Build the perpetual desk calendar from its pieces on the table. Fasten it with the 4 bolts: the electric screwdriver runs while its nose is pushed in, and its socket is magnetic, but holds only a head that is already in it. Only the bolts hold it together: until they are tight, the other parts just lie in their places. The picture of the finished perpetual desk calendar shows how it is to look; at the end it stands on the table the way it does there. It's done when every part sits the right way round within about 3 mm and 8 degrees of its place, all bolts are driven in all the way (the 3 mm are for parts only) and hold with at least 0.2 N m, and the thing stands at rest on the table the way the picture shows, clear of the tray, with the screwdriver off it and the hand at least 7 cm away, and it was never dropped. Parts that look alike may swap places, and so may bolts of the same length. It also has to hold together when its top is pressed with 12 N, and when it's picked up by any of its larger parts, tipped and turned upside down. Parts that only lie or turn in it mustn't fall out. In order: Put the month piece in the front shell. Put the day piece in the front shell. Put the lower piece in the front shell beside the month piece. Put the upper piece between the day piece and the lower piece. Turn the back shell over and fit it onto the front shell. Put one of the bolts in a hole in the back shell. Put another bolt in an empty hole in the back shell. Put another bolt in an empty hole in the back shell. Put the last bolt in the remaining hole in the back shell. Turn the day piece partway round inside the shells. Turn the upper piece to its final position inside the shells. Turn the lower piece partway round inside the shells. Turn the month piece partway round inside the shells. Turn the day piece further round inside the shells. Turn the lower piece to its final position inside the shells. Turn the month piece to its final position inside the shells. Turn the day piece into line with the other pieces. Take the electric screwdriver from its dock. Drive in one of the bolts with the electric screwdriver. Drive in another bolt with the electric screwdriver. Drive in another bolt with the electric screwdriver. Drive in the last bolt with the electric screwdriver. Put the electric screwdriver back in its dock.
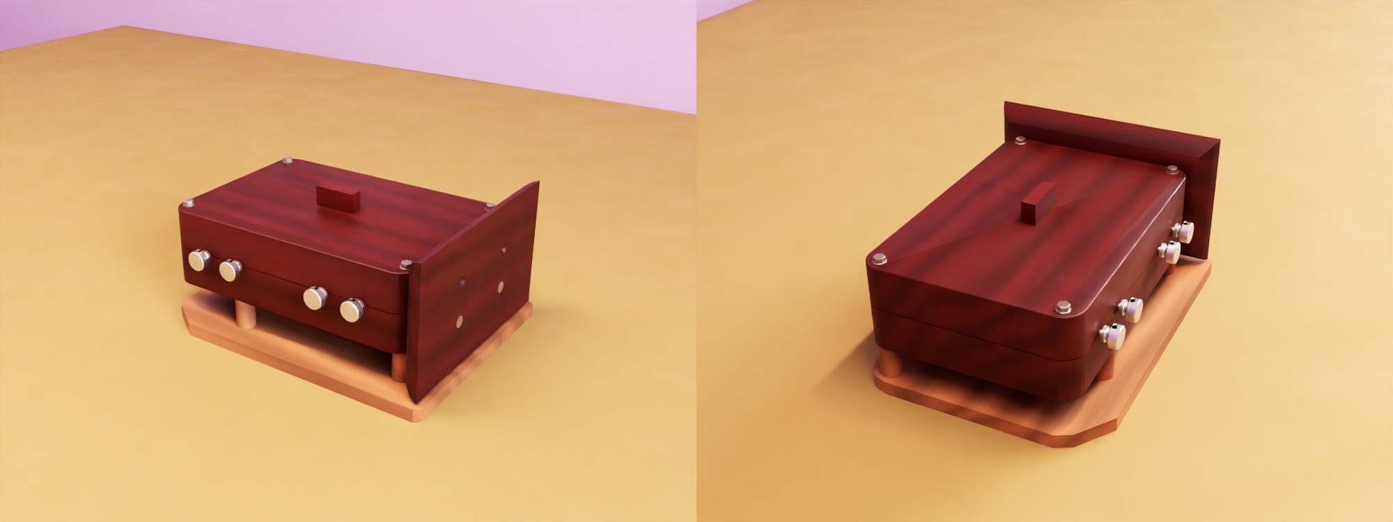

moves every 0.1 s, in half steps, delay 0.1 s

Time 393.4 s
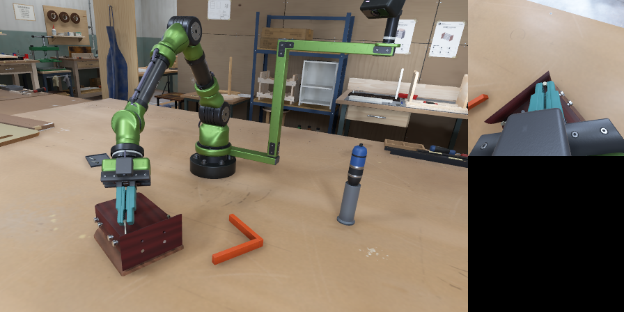C521 R449589385513572432402501482006e467496476

R502500501
hold
R501500503
hold
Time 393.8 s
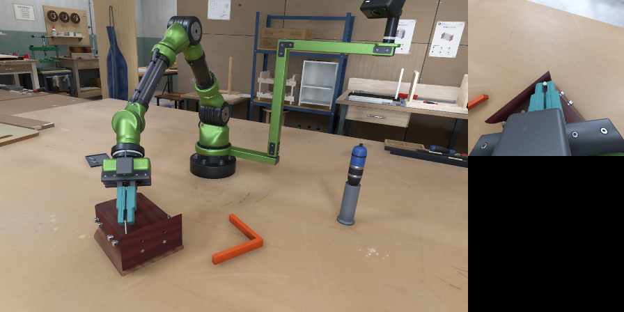C521 R450589385513572432402500482006e467495476

R499502502
R497502501
R497502501
R496500500
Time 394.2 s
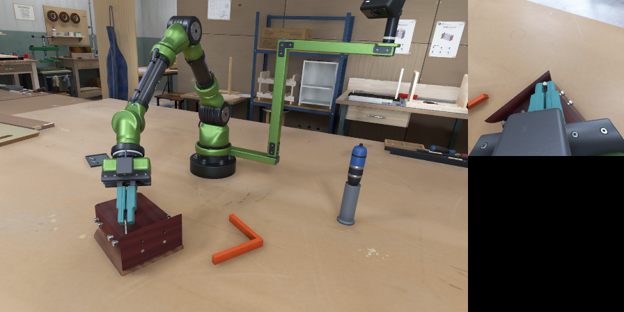C521 R450589385513572431402501482006e467495476

R496500498
R499502497
R503502499
R504504500
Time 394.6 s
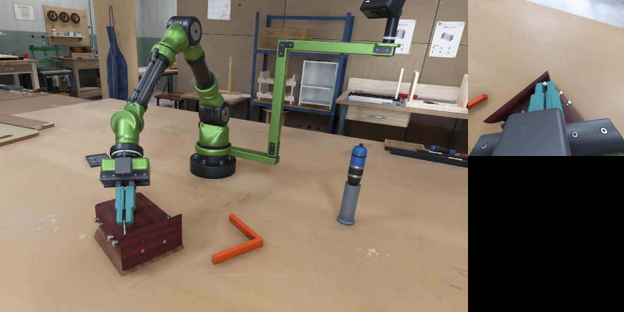C521 R449589385513572432402500482006e467496476

hold
R502506501
hold
hold
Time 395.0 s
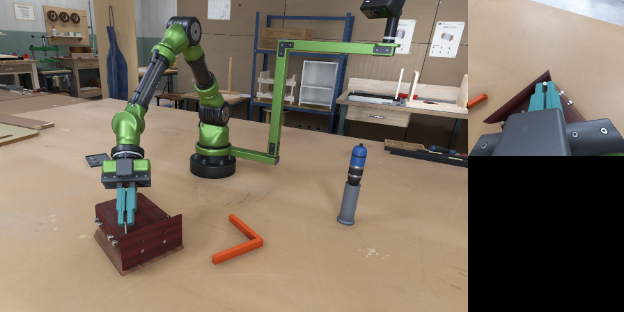C521 R450590385513572432402501482006e467496476

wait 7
R500502500
R500504500
R500506500
R500508500
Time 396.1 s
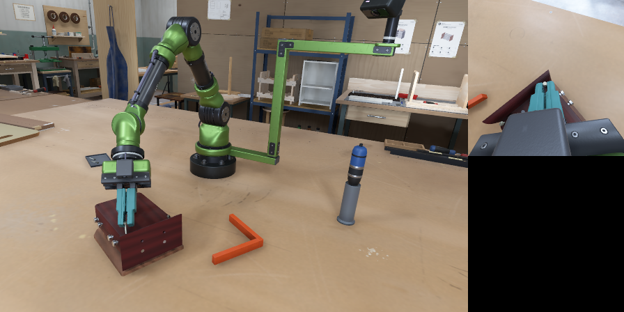C521 R450590385513572432402500482006e466496476

R500506500
R500504500500500500514
R500502500500500500505
hold
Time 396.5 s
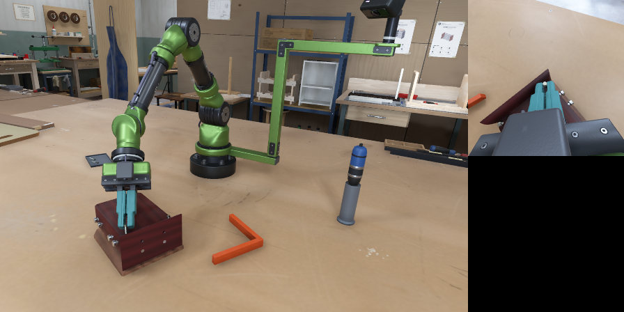C521 R450592385513572432402500482006e466496475

hold
hold
hold
hold
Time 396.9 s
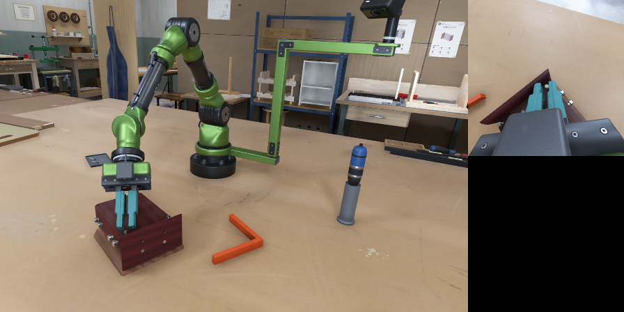C521 R450592385513572432402500482011e466497475

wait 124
R499494502
R498484506
R494470515502506494500
R490458524507516490505
R483462536510528481500
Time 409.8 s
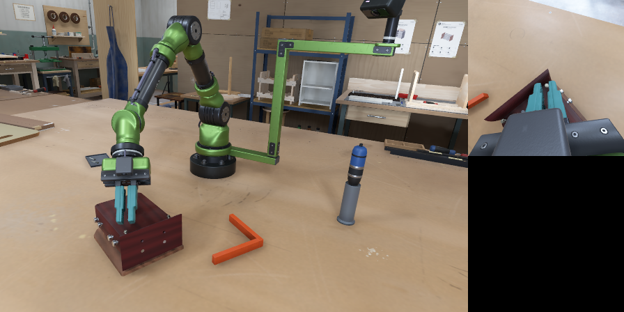C521 R449588387513572432401502483011e467495477

R476474546516538472504
R471486553518546467500
R470494555518552467505
R470498555518554467500
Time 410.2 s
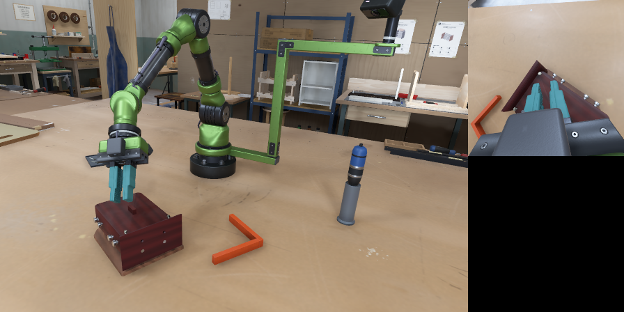C521 R444582396509577437403521511016e472490484

R471500557518556467503
R471498557518558468500
R470498557515558469500
R468498554514558471500
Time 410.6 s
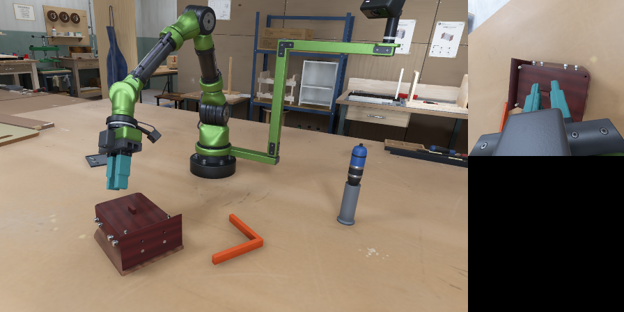C521 R438581408504583444424539553018e476487488

R470498555514560473504
R470498557513562475500
R470498557513562475500
R470496557512562477500
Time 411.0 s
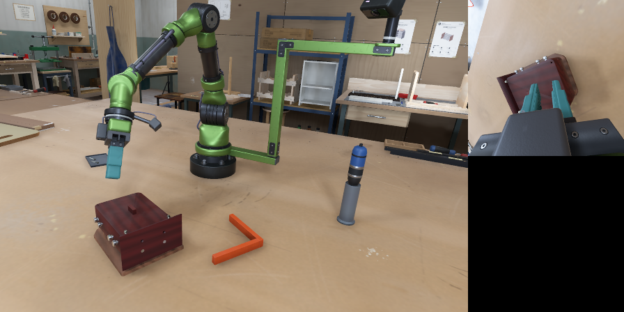C521 R431581421498588452464544582022e478486492

R470496555511562479504
R470496557509564480500e511496509
R470496557508564482500
R470498557507564483500
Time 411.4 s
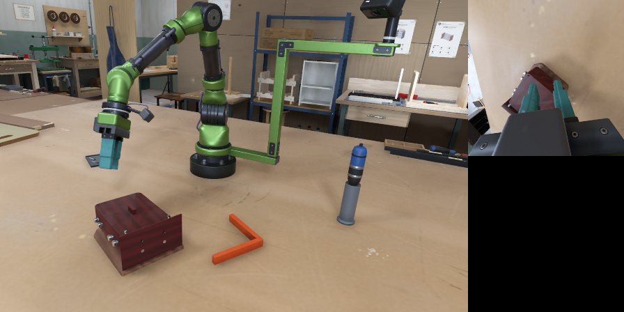C521 R424580433492592461513540591026e480485495

R467500558506566485503
R468500556505566487500
R468500554503566488500
R468504554502566490500
